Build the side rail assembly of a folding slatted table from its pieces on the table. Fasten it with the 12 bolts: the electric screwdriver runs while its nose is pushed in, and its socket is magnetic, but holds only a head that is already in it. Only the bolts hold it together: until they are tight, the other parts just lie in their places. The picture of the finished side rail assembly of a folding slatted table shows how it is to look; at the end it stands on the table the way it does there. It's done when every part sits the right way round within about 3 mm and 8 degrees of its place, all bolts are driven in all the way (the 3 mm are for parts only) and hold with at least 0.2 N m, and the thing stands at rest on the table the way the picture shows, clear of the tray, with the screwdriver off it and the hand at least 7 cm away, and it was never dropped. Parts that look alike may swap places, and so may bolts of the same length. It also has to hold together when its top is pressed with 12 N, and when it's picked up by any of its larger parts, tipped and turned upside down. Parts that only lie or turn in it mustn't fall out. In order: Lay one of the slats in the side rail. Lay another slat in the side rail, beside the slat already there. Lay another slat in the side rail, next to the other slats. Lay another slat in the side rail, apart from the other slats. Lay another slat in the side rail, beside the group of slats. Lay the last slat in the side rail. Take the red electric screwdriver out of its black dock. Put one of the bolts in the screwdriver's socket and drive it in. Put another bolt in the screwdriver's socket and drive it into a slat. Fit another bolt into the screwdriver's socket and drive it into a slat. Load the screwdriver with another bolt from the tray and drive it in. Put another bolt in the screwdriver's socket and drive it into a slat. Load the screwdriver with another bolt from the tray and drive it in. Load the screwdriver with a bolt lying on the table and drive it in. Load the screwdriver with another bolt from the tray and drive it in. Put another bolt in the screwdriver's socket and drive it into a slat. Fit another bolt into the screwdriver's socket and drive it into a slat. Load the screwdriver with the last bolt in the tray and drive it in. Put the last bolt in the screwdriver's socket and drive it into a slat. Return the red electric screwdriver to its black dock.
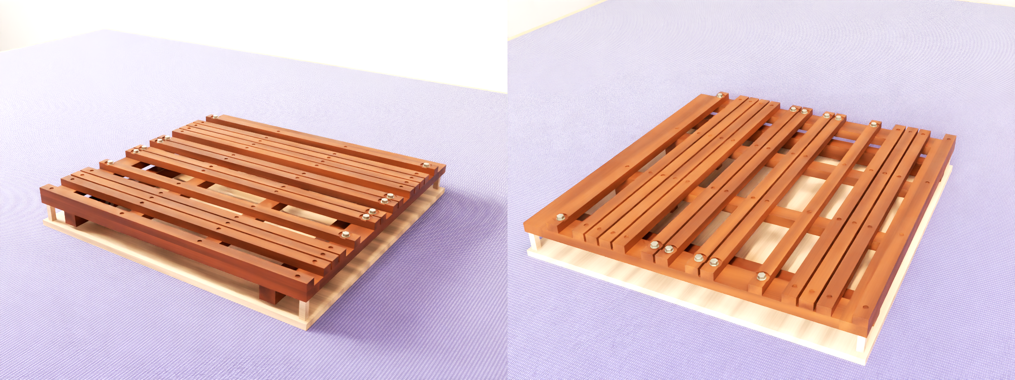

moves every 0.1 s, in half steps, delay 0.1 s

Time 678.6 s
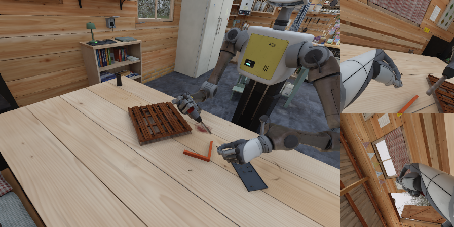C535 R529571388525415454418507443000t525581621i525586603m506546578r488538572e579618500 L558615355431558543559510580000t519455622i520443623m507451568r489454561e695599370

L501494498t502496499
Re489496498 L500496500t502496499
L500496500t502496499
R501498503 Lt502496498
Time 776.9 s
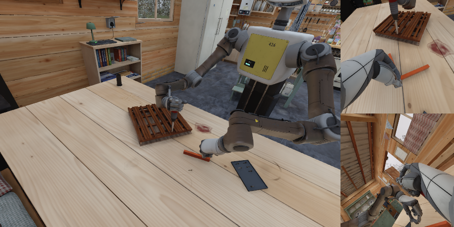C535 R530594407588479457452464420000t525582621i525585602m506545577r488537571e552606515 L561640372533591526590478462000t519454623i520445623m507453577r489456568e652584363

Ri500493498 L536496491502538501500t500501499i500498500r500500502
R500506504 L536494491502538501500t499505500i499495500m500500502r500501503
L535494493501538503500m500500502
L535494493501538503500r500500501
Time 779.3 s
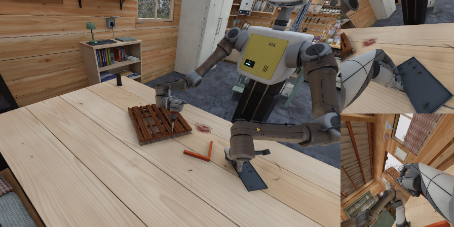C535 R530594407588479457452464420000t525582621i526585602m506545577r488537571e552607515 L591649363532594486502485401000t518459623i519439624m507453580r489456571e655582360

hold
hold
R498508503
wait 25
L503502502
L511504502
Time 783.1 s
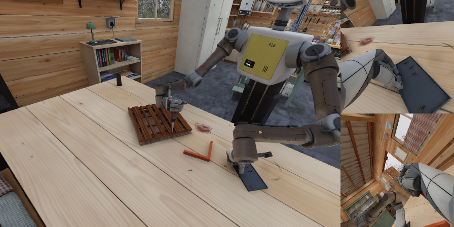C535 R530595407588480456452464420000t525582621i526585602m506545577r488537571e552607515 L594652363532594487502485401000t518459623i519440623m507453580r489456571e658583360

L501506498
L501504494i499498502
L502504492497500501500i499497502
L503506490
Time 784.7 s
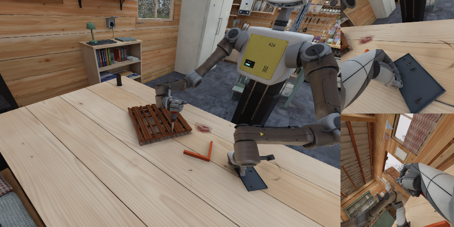C535 R530595407588480457452464420000t525582621i526585602m506545577r488537571e552607515 L594652360532594486502484401000t519456622i520443623m507453580r489456571e657582359

L502502501m500500496r500500497
L503500502m500500497r500500497
L503496502m500500497r500500497
L503490502m500500497r500500497
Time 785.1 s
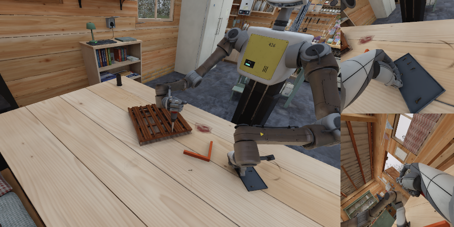C535 R530595407588480456452464420000t525582621i526585602m506545577r488537571e552607515 L594652359532594486502484401000t519455623i520443623m507453575r489456567e658582359

L501484503m500500497r500499497
L499482502m500500497r500499497
L499482502m500500497
L499482502m500499497r500499498
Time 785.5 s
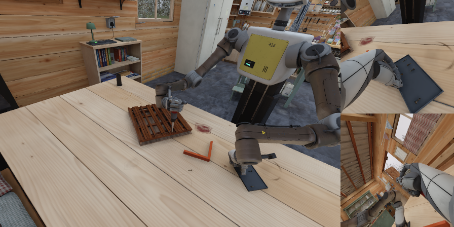C535 R530595407588480456452464420000t525582621i526585602m506545577r488537571e552607515 L594649359532594486502484401000t519455623i520443624m507453571r489455563e658580358

L499486502
Lr500499499
hold
hold
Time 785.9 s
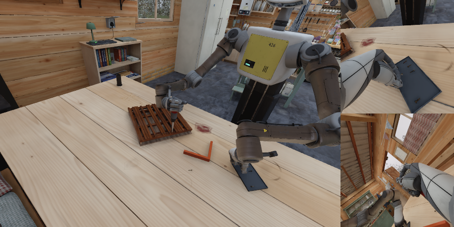C535 R530595407588480456452464420000t525582621i526585602m506545577r488537571e552607515 L594647359532594486502484401000t519455623i520443624m507452569r489454561e658580358

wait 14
L501508503
L501522503
L501524503
L501516503
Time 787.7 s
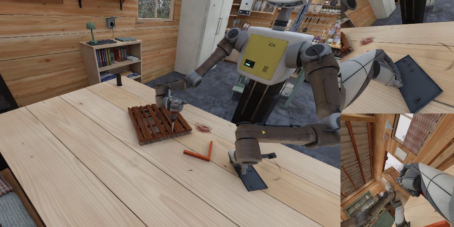C535 R530595407588480456452464420000t525582621i526585602m506545577r488537571e552607515 L594650360532594486502484401000t519455623i520443624m507452569r489454561e658581359

L502508501500500500500
Lt500496498
Lt500498499i500502499
Lt500501500i500499500
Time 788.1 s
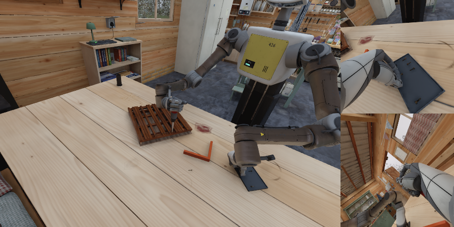C535 R530595407588480456452464420000t525582621i526585602m506545577r488537571e552607515 L594652360532594486502485401000t519455623i520443623m507452569r489454561e658582359

L499500502
Lt500501500i500499500
Lt500502500i500498500
Lt500503500i500497500
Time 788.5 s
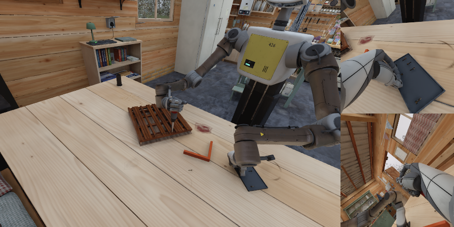C535 R530595407588480456452464420000t525582621i526585602m506545577r488537571e552607515 L594652360532594486502485401000t519455622i520442623m507452569r489454561e658582359

Lt499505500i499495500
Lt499503500i499495500
Li499496501
hold
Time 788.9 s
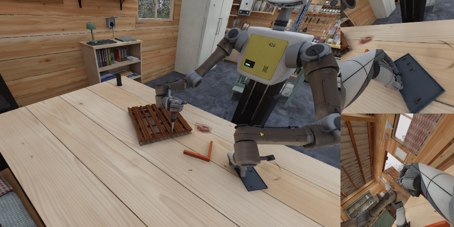C535 R530595407588480456452464420000t525582621i526585602m506545577r488537571e552607515 L594652360532594486502485401000t518460623i519438623m507452569r489454561e657582359

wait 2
L503500502i500498502
L505500503
L503502502
L502504501
L502506501
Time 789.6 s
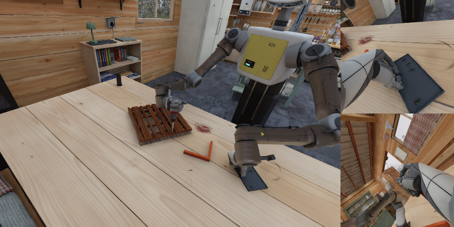C535 R530595407588480456452464420000t525582621i526585602m506545577r488537571e552607515 L595652360532594486502485401000t518460623i520438623m507452569r489454561e658582359

Lt500499500i499497502m500501506r500502505
Lt501496500i500502502m500501512r500502510
Lt501495500i500503501
Lt501495500i500503501
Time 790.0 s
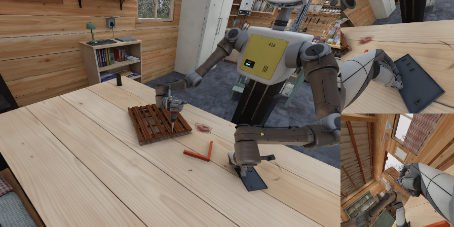C535 R530595407588480457452464420000t525582621i526585602m506545577r488537571e552607515 L595652360532594486502485401000t518457622i520442623m507453579r489456570e658582359

Li500503501
Lt500497499i500502500m500500499
Lt501494498i501504498m500500496r500500497
hold
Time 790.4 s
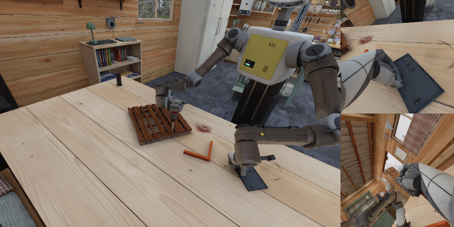C535 R530595407588480457452464420000t525582621i526585602m506545577r488537571e552607515 L595652360532594486502485401000t519456622i520443623m507453580r489456571e658582359

Li500504498m500500496r500500497
Lm500500497r500500497
L502500501m500500497r500500497
L502496501i501503499m500500497r500500497
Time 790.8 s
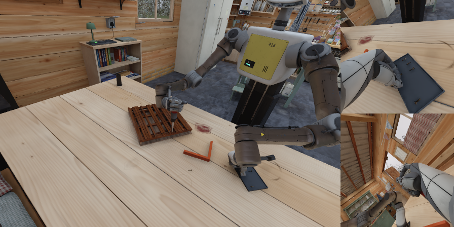C535 R530595407588480457452464420000t525582621i526585602m506545577r488537571e552607515 L595652360532594486502485401000t519455622i520443623m507453574r489456566e658582359

L502492501m500500497r500499497
L501486503i501504498m500500497
L501480503t500495498m500499497r500499498
L501478503t500495498r500499498
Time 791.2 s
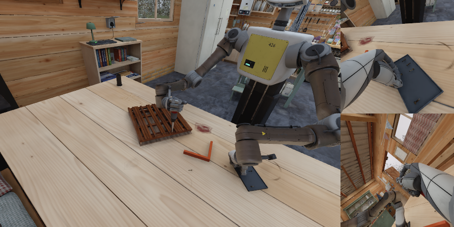C535 R530595407588480456452464420000t525582621i526585602m506545577r488537571e552607515 L595650360532594486502485401000t519454622i520443623m507452570r489455563e659581359

L499480502t500495498
L499486502t500495498m500500499
Lt500495498
Lt500495498
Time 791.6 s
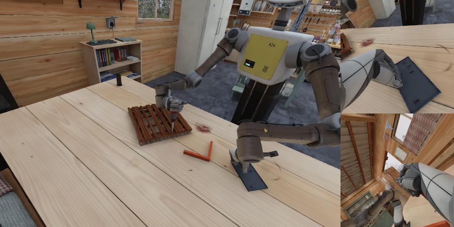C535 R530595407588480456452464420000t525582621i526585602m506545577r488537571e552607515 L595647360532594486502484401000t519454623i520443623m507452569r489454561e659580358

Lt500495498
Lt500495498
Lt500495498
Lt500495498
Lt500495498
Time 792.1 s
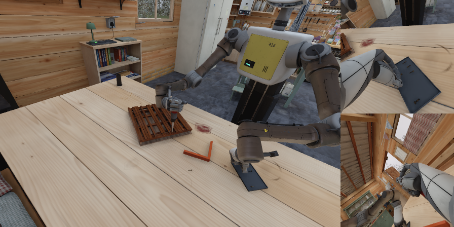C535 R530595407588480456452464420000t525582621i526585602m506545577r488537571e552607515 L595647360532594486502485401000t519454623i520443623m507452569r489454561e659580358

Lt500495498
Lt500495498
Lt500495498
Lt500495498
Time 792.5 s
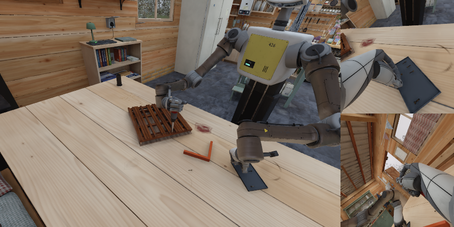C535 R530595407588480456452464420000t525582621i526585602m506545577r488537571e552607515 L595647360532594486502485401000t519454623i520443623m507452569r489454561e659580358

Lt500495498
Lt500495498
Lt500495498
Lt500495498
Lt500495498
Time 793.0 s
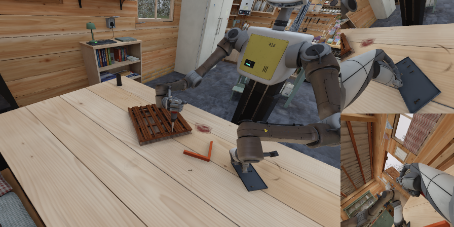C535 R530595407588480456452464420000t525582621i526585602m506545577r488537571e552607515 L595647360532594486502485401000t519454623i520443623m507452569r489454561e659580358

Lt500495498
Lt500495498
Lt500495498
Lt500495498
Lt500495498
Lt500495498
hold
Lt500495497
Lt500495497
Lt500495498
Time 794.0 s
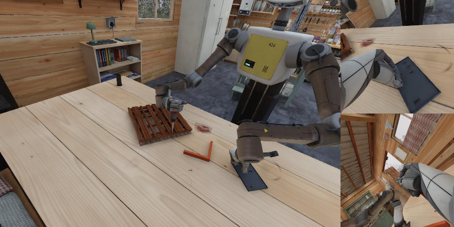C535 R530595407588480456452464420000t525582621i526585602m506545577r488537571e552607515 L595647360532594486502485401000t519454623i520443623m507452569r489454561e659580358

Lt500495498
Lt500495498
Lt500495497
Lt500495497
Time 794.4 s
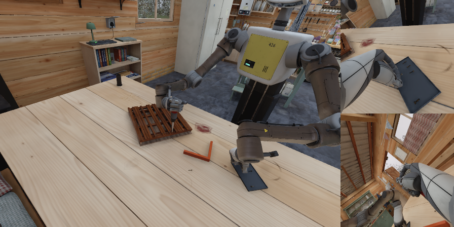C535 R530595407588480456452464420000t525582621i526585602m506545577r488537571e552607515 L595647360532594486502485401000t519454623i520443623m507452569r489454561e659580358

Lt500495497
Lt500495498
Lt500495498
Lt500495498
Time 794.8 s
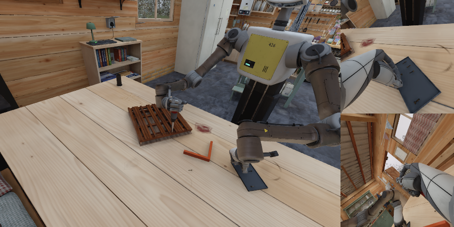C535 R530595407588480456452464420000t525582621i526585602m506545577r488537571e552607515 L595647360532594486502485401000t519455622i520443623m507452569r489454561e659580358

hold
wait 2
Lt500495497
Lt500495497
Lt500495497
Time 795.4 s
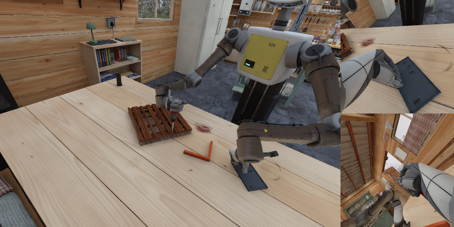C535 R530595407588480456452464420000t525582621i526585602m506545577r488537571e552607515 L595647360532594486502485401000t519455622i520443623m507452569r489454561e659580358

Lt500495498
Lt500495498
Lt500495498
Lt500495498
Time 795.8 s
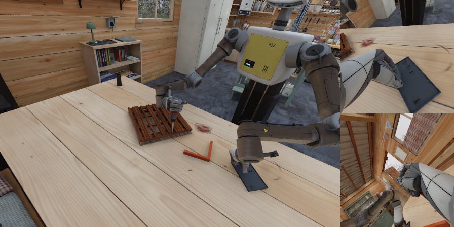C535 R530595407588480456452464420000t525582621i526585602m506545577r488537571e552607515 L595647360532594486502485401000t519455622i520443623m507452569r489454561e659580358

Lt500495498
Lt500495498
Lt500495498
Lt500495498
Lt500495498
Lt500495498
Lt500495498
Lt500495498
Lt500495498
Lt500495498
Lt500495498
Lt500495497
Lt500495497
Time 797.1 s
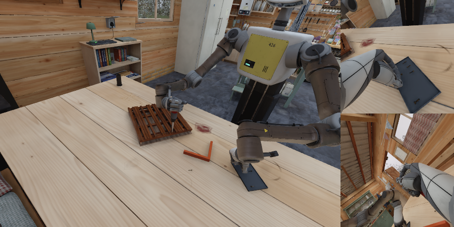C535 R530595407588480456452464420000t525582621i526585602m506545577r488537571e552607515 L595647360532594486502485401000t519454622i520443623m507452569r489454561e659580358

Lt500495498
Lt500495498
Lt500495498
R500502504 L492492498501492498500t500495498
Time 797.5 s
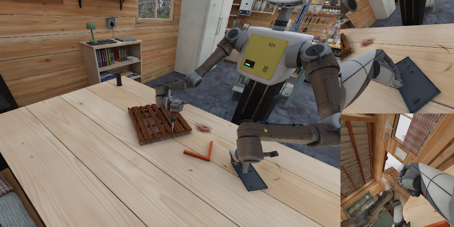C535 R530595407588480456452464420000t525582621i526585602m506545577r488537571e552607515 L595647360532594486502485401000t519455622i520443623m507452569r489454561e659580358

R500496504 L481484493499484497500t500495498
R500492504 L476482493500474496500t500495498
R500490504 L480482495500466496500t500495498
R500490504 L484484495501464494500t500495498
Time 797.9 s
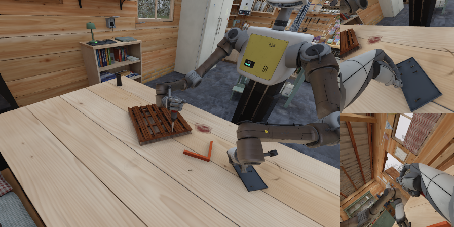C535 R530593407587479456452464420000t525582621i526585602m506545577r488537571e552607516 L591644358537593493519485403000t519455622i520443623m507452569r489454561e657579358

R502488504r500502495 L487486495501464494500t500495498
R504488505499498502500 L486486496502462497500t500495498
R503494507499494502500 L489486496502462497500t500495497
R501494505500492500500 L489488496503462495500t500495497
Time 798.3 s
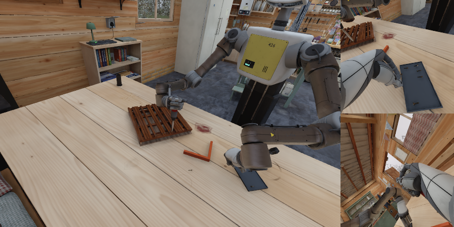C535 R530592407588478458453464420000t525582621i526585602m506545577r488537571e551607516 L588642357541591505544485412000t519455622i520443623m507452569r489454561e657578358

R501496505500492500500 L487488495503462495500t500495498
R501494503499498502500 L487488495503464495500t500494498i500503499
R502494501499504502500 L487486495503464495500t500494498
R502492501502506501500 L487486495504462498500t500495497
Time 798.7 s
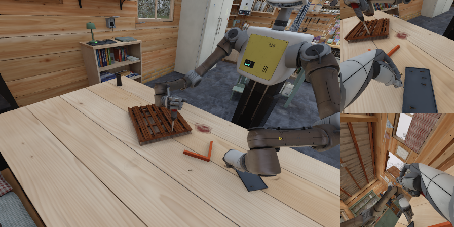C535 R530591407589477460454464419000t525582621i526585602m506545577r488537571e551606515 L585639356542589519566485426000t519454623i520443623m507452569r489454561e659578357

R502490501502508501500 L488486493504462498500t500495497e509494496
R502480501 L490488494504464498500t500495497
R502472501500504500500 L490488494505464496500t500495497
R499464497500502496500e492494502 L490490494507462497500t500495497
